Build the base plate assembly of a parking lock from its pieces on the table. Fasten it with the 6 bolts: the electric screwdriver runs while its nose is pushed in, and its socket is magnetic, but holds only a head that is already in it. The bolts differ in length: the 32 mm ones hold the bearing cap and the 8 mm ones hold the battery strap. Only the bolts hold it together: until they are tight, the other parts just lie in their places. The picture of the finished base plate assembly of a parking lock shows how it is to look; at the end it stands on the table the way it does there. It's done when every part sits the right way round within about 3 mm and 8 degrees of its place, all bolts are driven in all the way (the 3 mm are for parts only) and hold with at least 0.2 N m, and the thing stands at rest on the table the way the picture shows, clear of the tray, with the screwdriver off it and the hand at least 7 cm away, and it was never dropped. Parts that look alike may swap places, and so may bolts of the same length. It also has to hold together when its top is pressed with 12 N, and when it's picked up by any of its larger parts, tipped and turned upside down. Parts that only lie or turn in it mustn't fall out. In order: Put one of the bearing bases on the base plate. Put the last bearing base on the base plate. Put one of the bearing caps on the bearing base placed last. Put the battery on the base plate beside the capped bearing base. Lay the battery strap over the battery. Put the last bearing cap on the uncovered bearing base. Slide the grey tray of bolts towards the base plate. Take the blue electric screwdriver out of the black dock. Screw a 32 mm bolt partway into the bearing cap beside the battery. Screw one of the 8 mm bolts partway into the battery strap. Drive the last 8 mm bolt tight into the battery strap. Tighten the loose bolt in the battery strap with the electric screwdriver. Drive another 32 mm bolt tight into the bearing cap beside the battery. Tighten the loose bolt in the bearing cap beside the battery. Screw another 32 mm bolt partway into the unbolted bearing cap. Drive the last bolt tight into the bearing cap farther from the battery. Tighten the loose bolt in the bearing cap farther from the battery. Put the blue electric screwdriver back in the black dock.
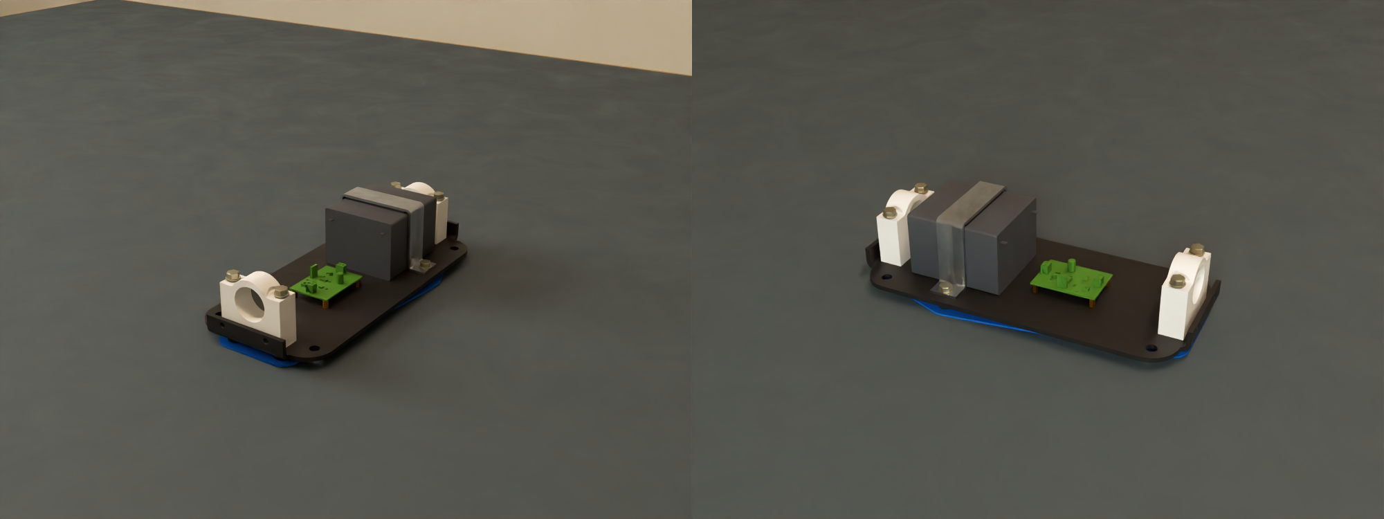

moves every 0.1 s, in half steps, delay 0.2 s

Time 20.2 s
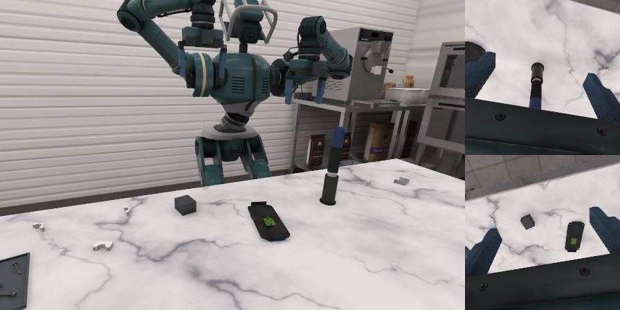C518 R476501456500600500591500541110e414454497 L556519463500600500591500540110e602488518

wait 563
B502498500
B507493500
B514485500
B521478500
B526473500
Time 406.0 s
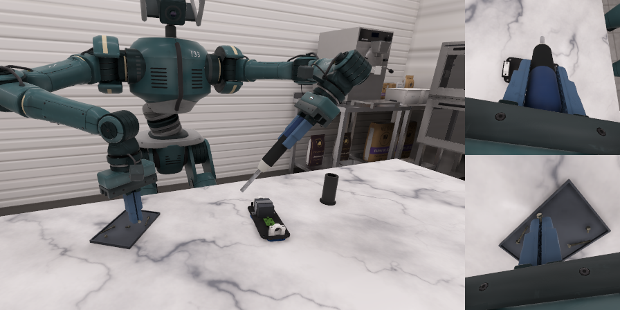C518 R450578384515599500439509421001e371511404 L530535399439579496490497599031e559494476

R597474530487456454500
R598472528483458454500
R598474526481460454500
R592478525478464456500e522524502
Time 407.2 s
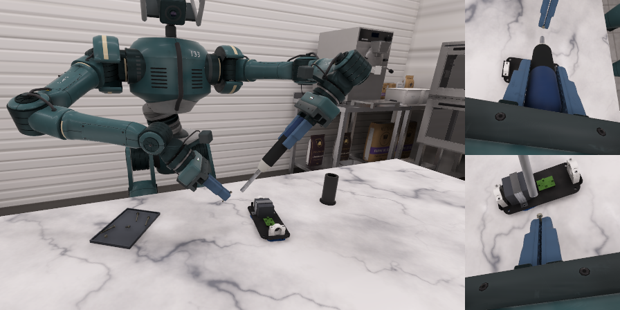C518 R499570397575566505507499400001e385525406 L530535399439579496490497599031e559493476

hold
hold
hold
hold
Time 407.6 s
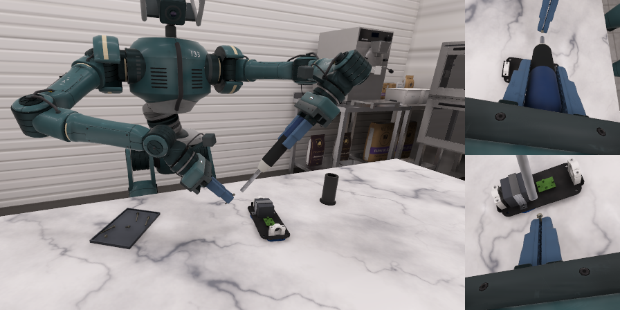C518 R500571397575566505507500400001e385525406 L530535399439579496490497599031e559493476

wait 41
L492498499
L480498496
L478502496
L488504497
L494504499
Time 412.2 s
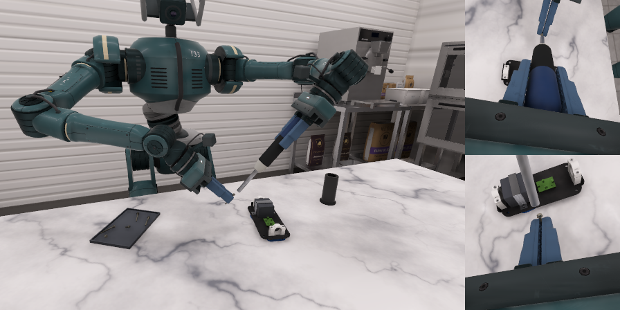C518 R500571397575566505507500400001e385525406 L526536398439579496490497599031e558494476

L496504502
hold
L500500500
hold
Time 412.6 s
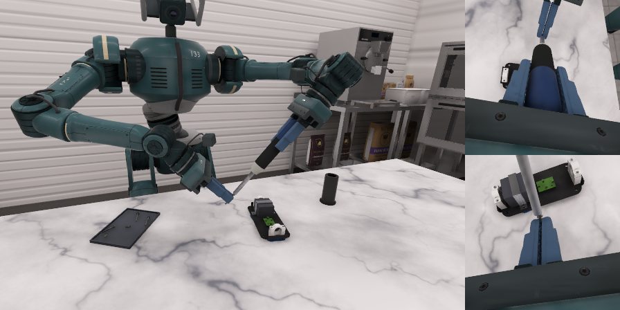C518 R500571397575566505507500400001e385525406 L525537399439579496490497599031e558494476

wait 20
L500496500
hold
L498500498
hold
L498500500
R500498502
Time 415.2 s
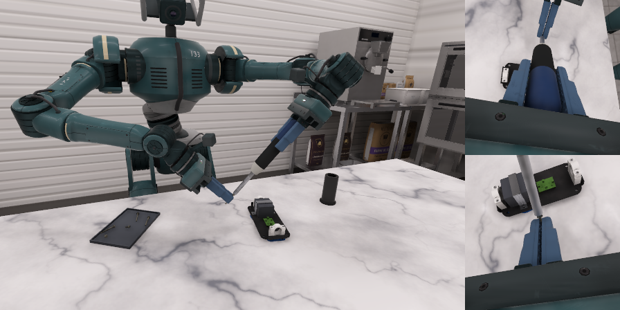C518 R500571397575566505507500400001e385525406 L525537398439579496490497599031e558494475

hold
hold
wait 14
L498500500500498500500
L498500500520474502500
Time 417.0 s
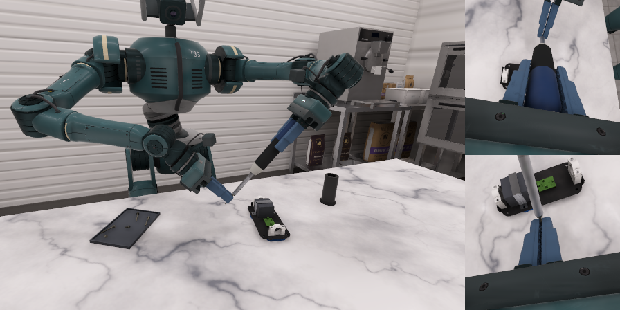C518 R500571397575566505507500400001e385525406 L525537398439579497490496599031e558494475

L498500500546438505500
L498500500562418504500
L498500500566412505500
L498500500566412505500
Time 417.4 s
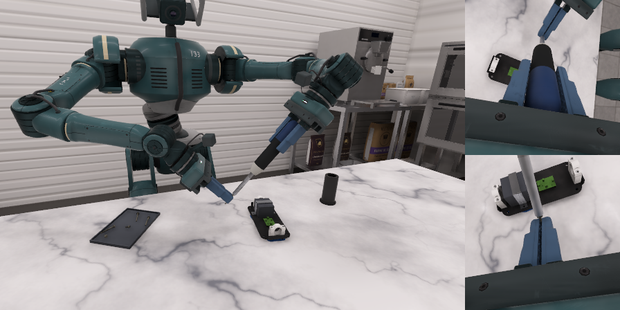C518 R500571397575566505507500400001e385525406 L525537398439579496460474588031e558493475

L500498500564414505500e498478500
Re500498500 L500498500544440504500
L500498500518476502500
hold
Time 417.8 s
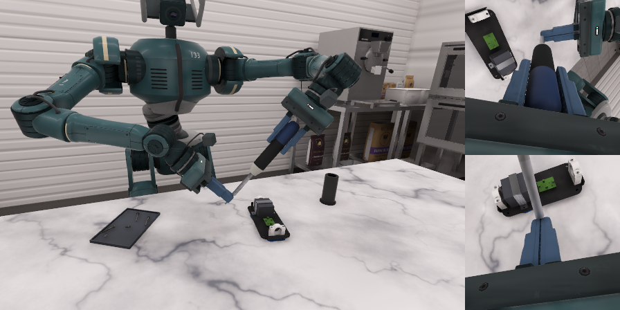C518 R500571397575566505507500400000e385525405 L525537398440580496422442524031e558489476

hold
hold
hold
hold
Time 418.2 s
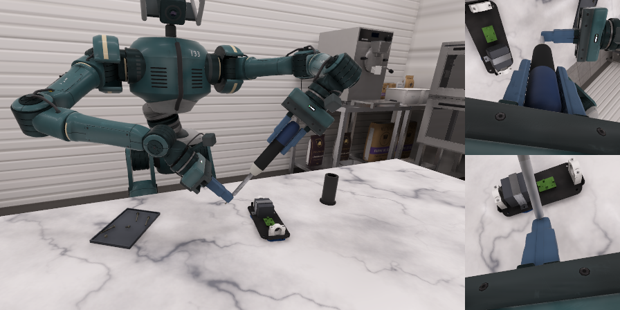C518 R500571397575566505507500400000e385525406 L525537398440580496422442521031e558488476

hold
hold
hold
hold
L500498500500498500500
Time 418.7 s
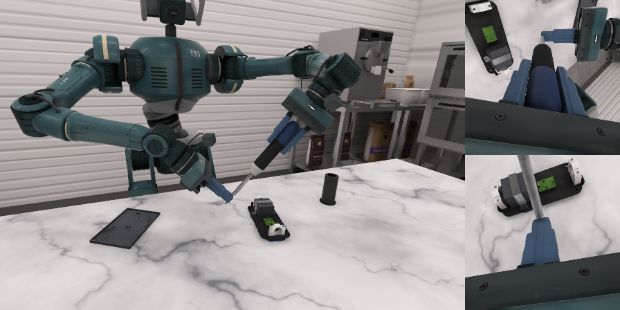C518 R500571397575566505507500400000e385525406 L525537398440580496422442521031e558488476

hold
hold
hold
hold
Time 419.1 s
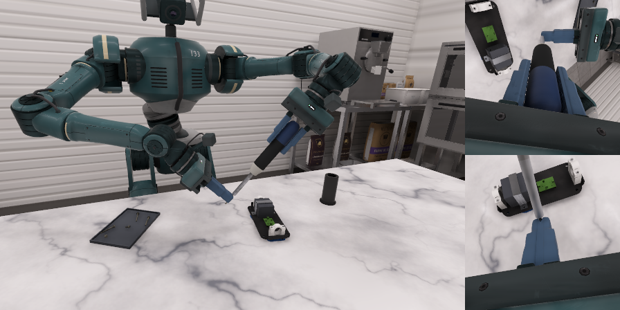C518 R500571397575566505507500400000e385525406 L525537398440580496421442521031e558488476

hold
hold
hold
hold
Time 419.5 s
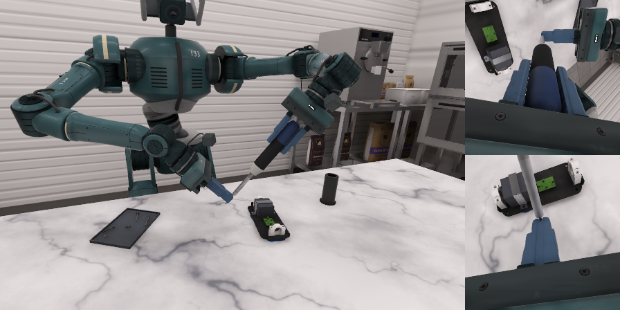C518 R500571397575566505507500400000e385525406 L525537398440580495421442521031e558488476

hold
hold
hold
hold
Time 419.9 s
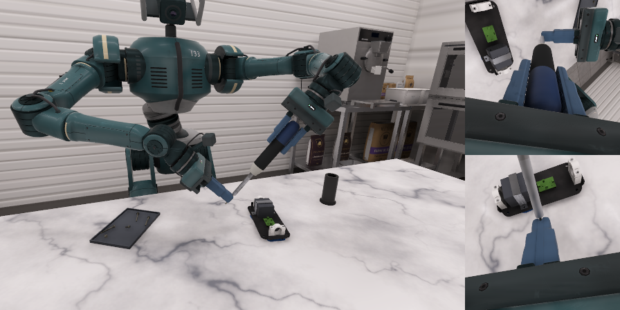C518 R500571397575566505507500400000e385525406 L525537398440580496421442521031e558488476

hold
hold
hold
hold
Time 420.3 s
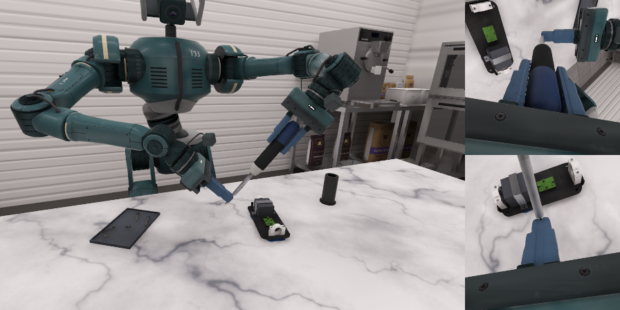C518 R500571397575566505507500400000e385525406 L525537398440580496421442521031e558488476

hold
hold
hold
hold
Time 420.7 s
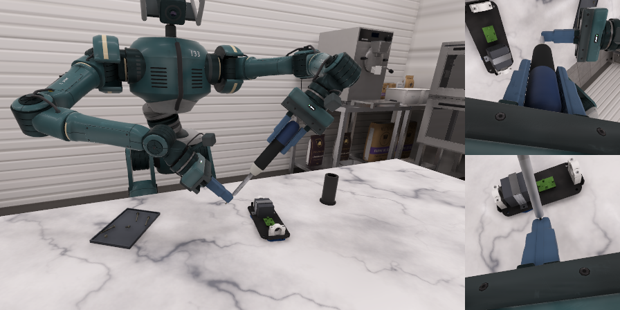C518 R500571397575566505507500400000e385525406 L525537398440580496421442521031e558488476

hold
hold
hold
hold
hold
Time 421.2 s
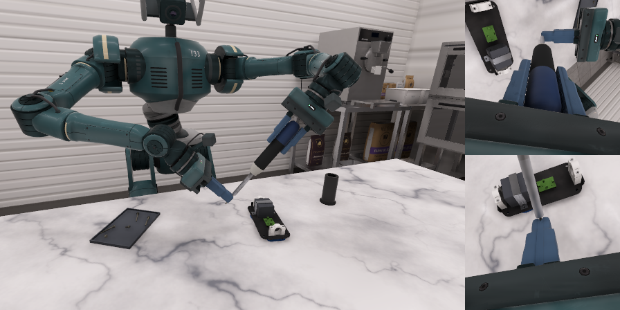C518 R500571397575566505507500400000e385525406 L525537398440580496421442521031e558488476

hold
hold
hold
hold
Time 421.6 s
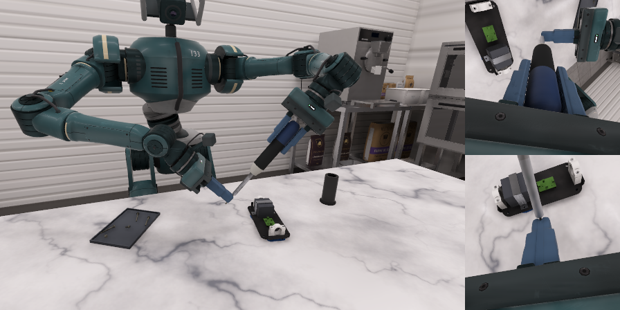C518 R500571397575566505507500400000e385525406 L525537398440580496421442521031e558488476

hold
hold
hold
hold
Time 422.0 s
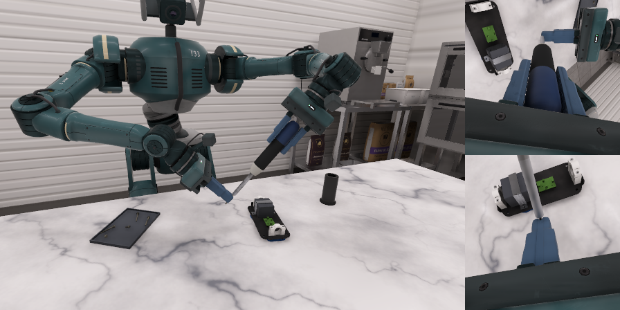C518 R500571397575566505507500400000e385525406 L525537398440580496421442521031e558488476

hold
hold
hold
hold
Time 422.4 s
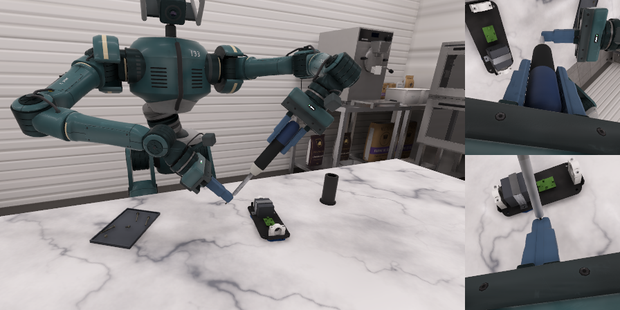C518 R500571397575566505507500400000e385525406 L525537398440580496421442521031e558488476

hold
hold
hold
hold
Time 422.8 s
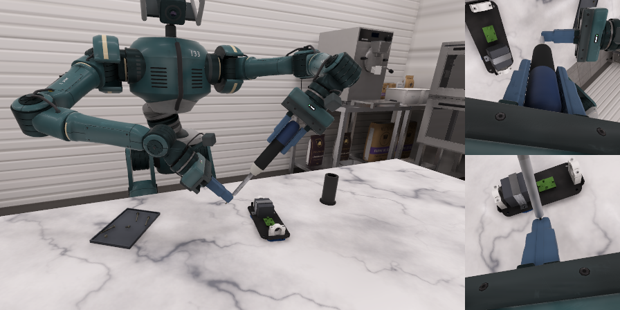C518 R500571397575566505507500400000e385525406 L525537398440580496421442521031e558488476

hold
hold
hold
hold
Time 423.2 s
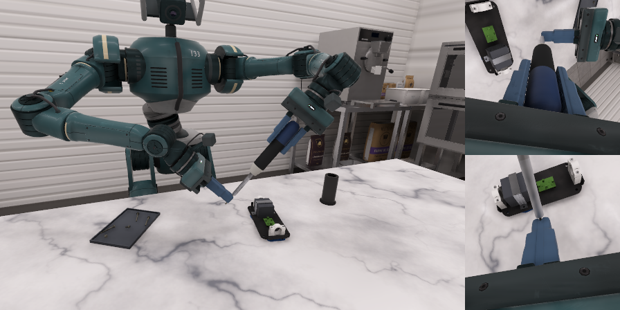C518 R500571397575566505507500400000e385525406 L525537398440580496421442521031e558488476

hold
R500500500500498500514 L498500500
R500500500500498500512
hold
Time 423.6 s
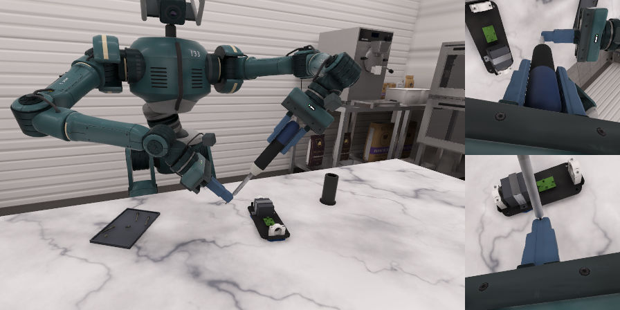C518 R500571397575566505507500400000e385525406 L525537398440580496421442521031e558488476

hold
L500498500500500502500
R496496500 L502494500
R492492499 L504490500500500500500
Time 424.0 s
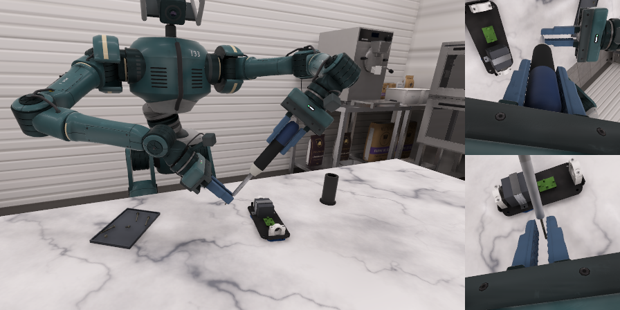C518 R500571397575566505508500400012e385525406 L524538398440580495421442521031e558488476

R494484499500498500500 L507482507501500494500
R504478502500492500500 L508476517501500486500
R531480509500482500500 L505470535501500470500
R559486514500474498500 L497468550503500454500
